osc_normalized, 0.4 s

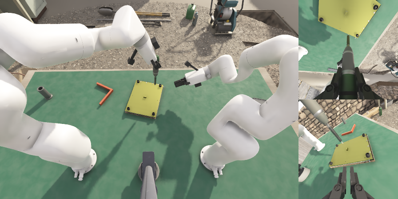R 461 -187 122, -10 91 -40, 86 -13 -49, 8. L 451 -43 298, 9 -45 -89, 98 19 0, 30. Camera -90 -1 795, 55 -1 -84, -2 -100 0

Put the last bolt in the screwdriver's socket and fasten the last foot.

[-0.072, -0.526, -0.021, -0.264, 0.612, -0.381, 0.79, -0.175, 0.020, -0.055, -0.001, 0.001, -0.074, 0.99]
